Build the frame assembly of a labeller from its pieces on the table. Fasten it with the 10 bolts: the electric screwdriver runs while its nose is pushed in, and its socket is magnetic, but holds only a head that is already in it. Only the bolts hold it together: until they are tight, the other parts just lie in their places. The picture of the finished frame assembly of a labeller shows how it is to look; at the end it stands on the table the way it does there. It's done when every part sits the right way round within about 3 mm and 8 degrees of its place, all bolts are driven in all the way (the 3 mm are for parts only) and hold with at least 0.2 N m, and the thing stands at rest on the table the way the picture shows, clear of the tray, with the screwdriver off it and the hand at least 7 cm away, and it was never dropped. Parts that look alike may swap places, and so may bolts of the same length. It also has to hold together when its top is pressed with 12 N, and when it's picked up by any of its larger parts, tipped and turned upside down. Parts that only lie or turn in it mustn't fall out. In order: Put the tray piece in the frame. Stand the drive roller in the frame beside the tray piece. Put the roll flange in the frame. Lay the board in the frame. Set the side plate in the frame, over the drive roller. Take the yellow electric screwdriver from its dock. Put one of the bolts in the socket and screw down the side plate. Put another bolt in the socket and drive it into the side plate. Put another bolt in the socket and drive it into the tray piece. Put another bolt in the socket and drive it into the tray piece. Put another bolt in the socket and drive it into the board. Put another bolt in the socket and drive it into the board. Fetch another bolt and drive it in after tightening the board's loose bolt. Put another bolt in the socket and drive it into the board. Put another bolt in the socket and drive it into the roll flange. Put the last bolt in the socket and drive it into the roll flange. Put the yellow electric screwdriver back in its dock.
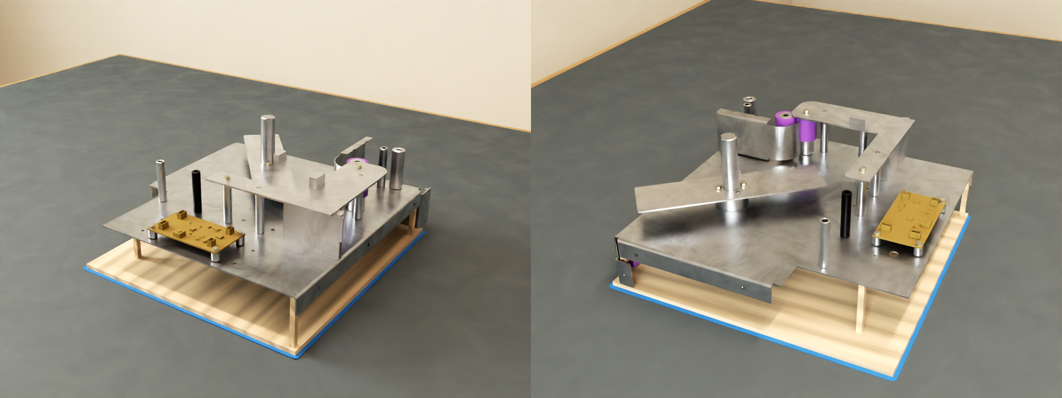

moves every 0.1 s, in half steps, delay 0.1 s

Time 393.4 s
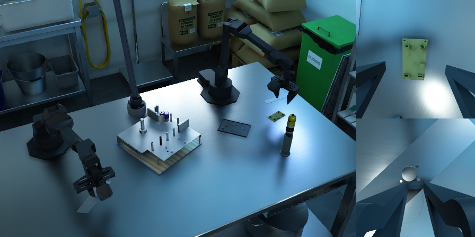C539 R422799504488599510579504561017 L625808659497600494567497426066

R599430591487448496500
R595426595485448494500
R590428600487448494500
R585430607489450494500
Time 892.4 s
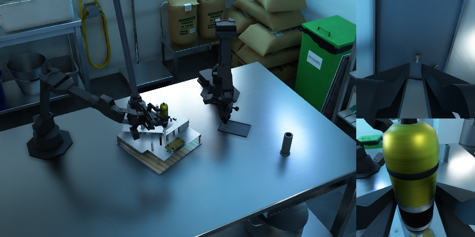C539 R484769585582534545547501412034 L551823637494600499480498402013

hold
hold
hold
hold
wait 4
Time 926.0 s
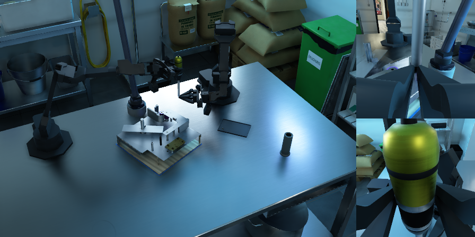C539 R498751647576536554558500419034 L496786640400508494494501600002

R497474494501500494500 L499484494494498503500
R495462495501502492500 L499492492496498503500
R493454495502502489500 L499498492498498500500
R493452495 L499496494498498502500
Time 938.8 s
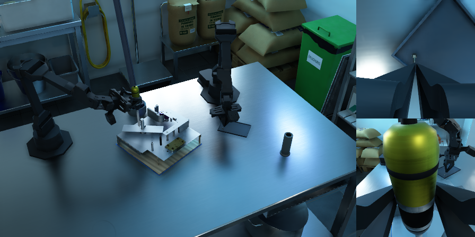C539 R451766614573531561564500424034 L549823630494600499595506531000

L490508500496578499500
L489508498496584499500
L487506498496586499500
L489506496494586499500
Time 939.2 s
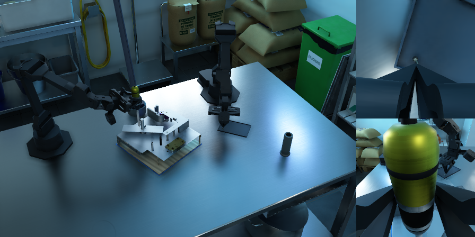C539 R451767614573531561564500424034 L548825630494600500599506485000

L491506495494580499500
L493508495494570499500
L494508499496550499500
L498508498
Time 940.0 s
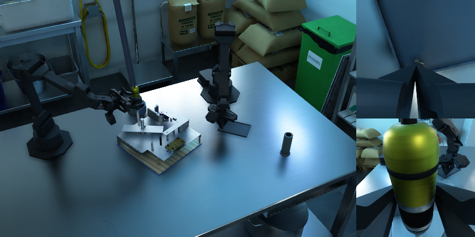C539 R451767614573531561564500424034 L547828631495600500582504442000

L513486506
L513486506
L513486506
L514488508
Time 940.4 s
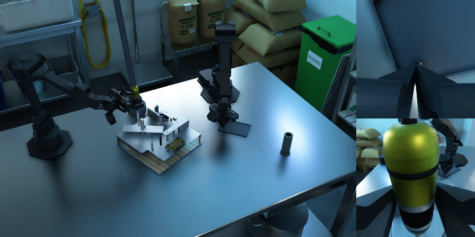C539 R451767614573531561564500424034 L549828633495600499582504443000

L514488508
L514488508
L511488506
L511486506
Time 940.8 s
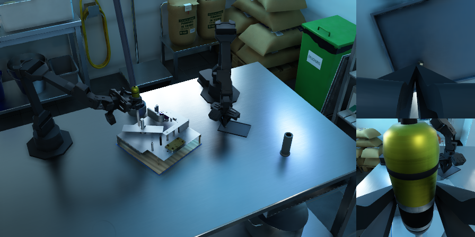C539 R451767614573531561564500424034 L550828635495600499582504443000

L509482503
L507474495
L502468489494500501514
L498464486494500501513
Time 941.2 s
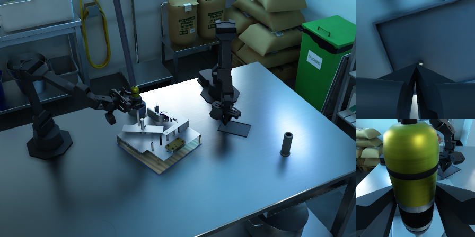C539 R451767614573531561564500424034 L551826636495600499582504443000

L495462481
L495464481
L495472485
L496482490496500501500
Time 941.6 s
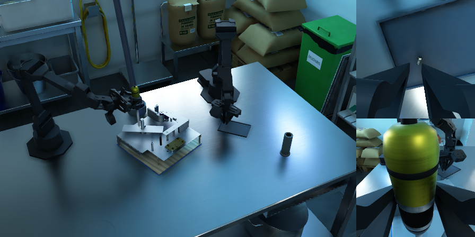C539 R451767614573531561564500424034 L551823635495600499582504443013

L499488492
L499490492
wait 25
L501492492
R503486504 L501500494496506501500
R501488504 L503508495498512500500
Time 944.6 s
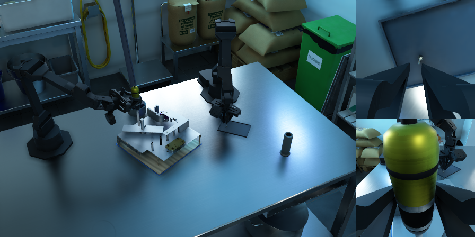C539 R451767614573532561564500424034 L551823635494600499581504442013

R503490506 L505516495498518500500
R503492506 L506522497500520498500
L505520495498520498500
R502490502 L503518495498516498500
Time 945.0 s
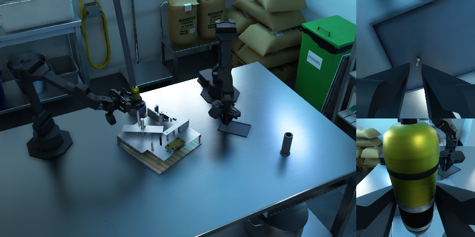C539 R451767615573531561565500424034 L551826635495600500575504434013

L503514495
L502510498
L502508498
L502506500
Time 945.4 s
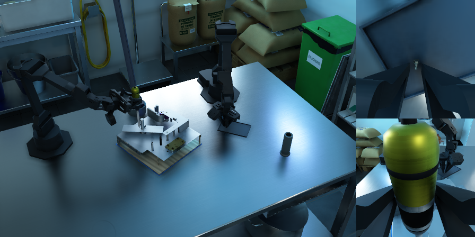C539 R451768615573531561565500424034 L551828635495600499572503431013

hold
L502500498
L501496496498500500500
L501492494496500501500
hold
hold
hold
L501492492
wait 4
R504486501
hold
hold
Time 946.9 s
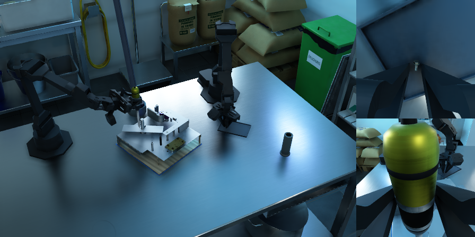C539 R451768615573531561564500424034 L551829635495600499572503430013

hold
L501488492
L500480488494500501500
L500472486
L499464484
L499458484492500499500
L500456486
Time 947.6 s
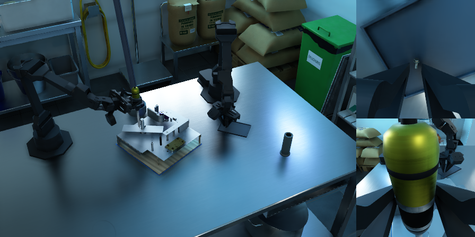C539 R451768615573531561564500424034 L551827635494600499572504430013

L500458488
L500464488
hold
L499482492496502501500
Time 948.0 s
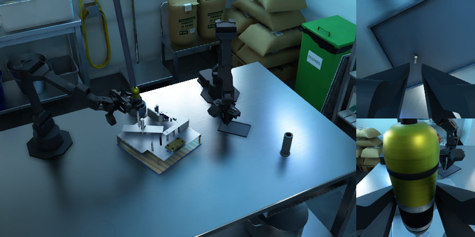C539 R451768615573531561564500424034 L551824635494600499572503430013

L499488494
hold
hold
hold
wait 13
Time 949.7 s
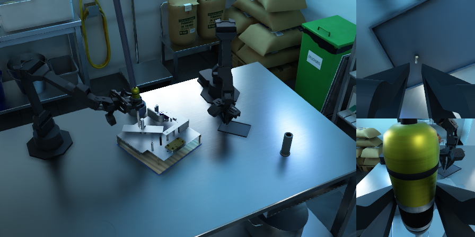C539 R451768615573531561564500424034 L551823635494600499571504430013

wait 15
L501496494496500501500
R502484502 L501504496498500500500
R502486502 L502512498500498500500
L502520500
R503490504 L502520500
R505492503 L502518500498498498500
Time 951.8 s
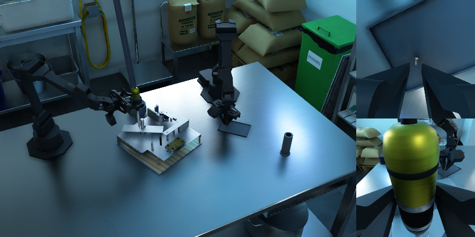C539 R451768615573531561565500424034 L551826635494600500571504430013

R505496503 L502516498
L502512498498498498500
R502496502 L500510498
R502496502
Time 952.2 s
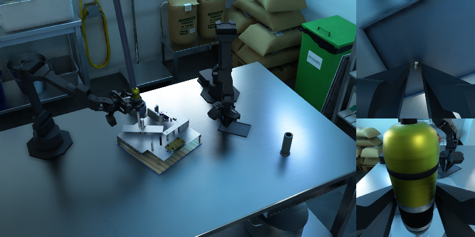C539 R451769615573531561565500424034 L552828635495600499572503431013

R502498502 L500504498
R502498502
R502496500 L500498498
L499492494498500500500
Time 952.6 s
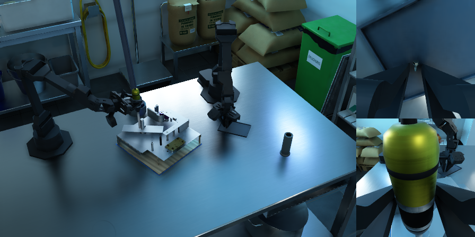C539 R451770615573531561565499424034 L552829635495600499572503431013

L499492494496500501500
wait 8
L499492494496500501487
hold
hold
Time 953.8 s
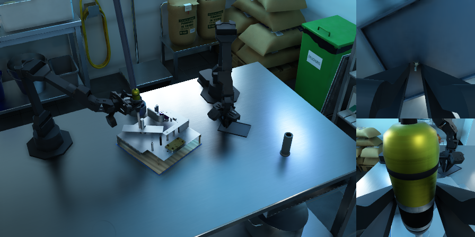C539 R451770615573531561565499424034 L551829635495600499572503431003

hold
hold
hold
R502492500502500498500
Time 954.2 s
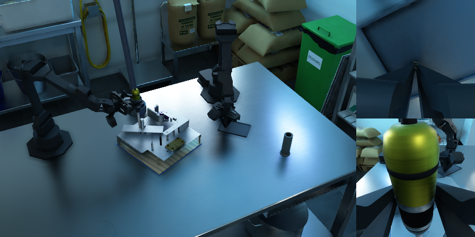C539 R451770615573530561565500424034 L551829635494600499572503431002

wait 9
L501484492
L500472488494500499500
R502498500 L498460486494498501500
R502504500 L495450485492496503500
R500510498500500500500 L486450492497488507500
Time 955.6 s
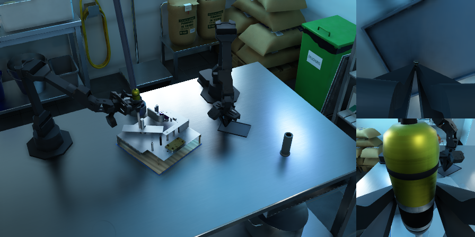C539 R451770615573530561564500423034 L551826635494600499572504431002

R500514500 L476458504504474513500
R498514502498498500500 L463474519514458522500
R498514500 L447494535525446528500
L438502543532436531500
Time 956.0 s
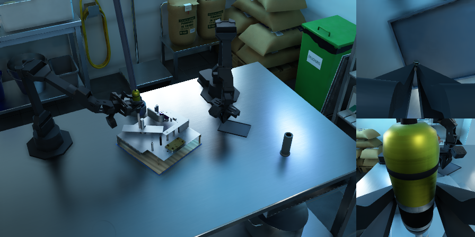C539 R451771615573530561564501423034 L546823638484599505583516447002

L433502546538432534500
R498512502 L428498543543430535500
L427490535543430535500
L427482527545430535500
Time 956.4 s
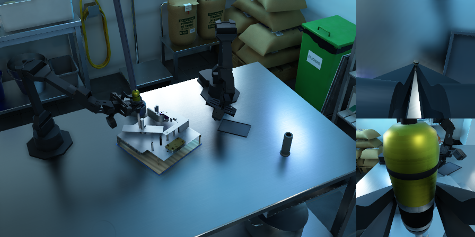C539 R451771615573530561564501423034 L535823645463591516591539488002

R498512502496498503500 L426476521546432535500
L427470514548434534500
L429464512551436536500
L430460506553436536500
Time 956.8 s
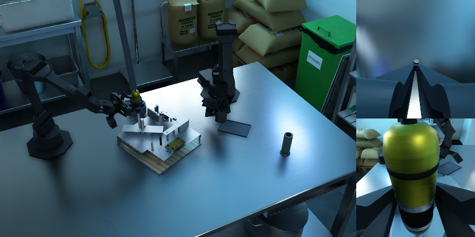C539 R451771615573530561564500423034 L524820648440578520579552533002

R500514500 L433454499553438538500
L438450492555440537500
L443446487555442539500
L450442480555446539500
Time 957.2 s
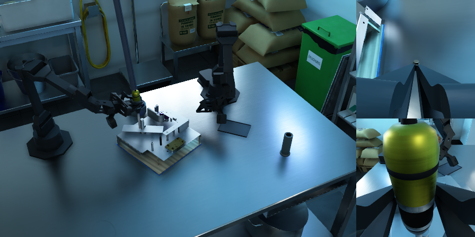C539 R451772615573530562564500424034 L514813648420558517550548572002

L457442475553448540500
L467448473544456533500
L478460479533470525500
L487472486517482515500
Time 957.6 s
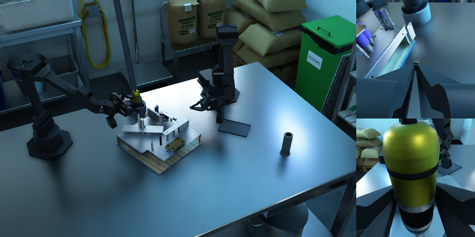C539 R451772615573530562564500424034 L508805644408539509522532592002

L497484492505494507500
L499490494498498502500
L501492496496500501500
R498512500
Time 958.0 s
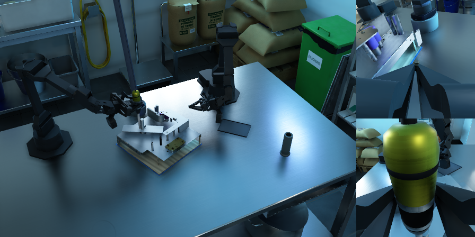C539 R451772615573530562564500424034 L508804643407536507519530593002

hold
hold
hold
R500514500
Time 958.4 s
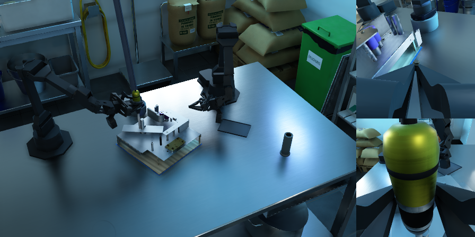C539 R451772615573530562564500424034 L508804644407536508519530593002

hold
hold
hold
R498512500
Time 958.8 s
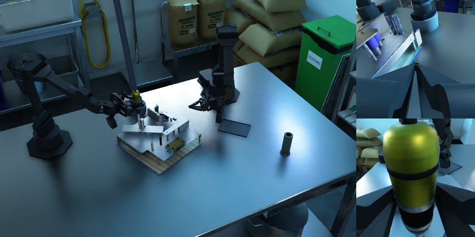C539 R451772615573530562564501424034 L508804644407536508519530593002

hold
hold
hold
hold
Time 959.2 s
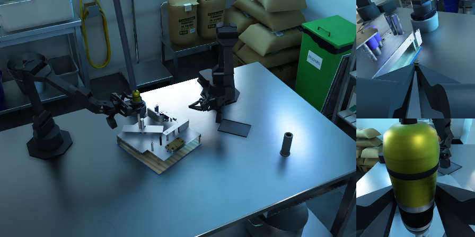C539 R451772615573530562565501424034 L508804644407536508519530593002

hold
hold
hold
hold
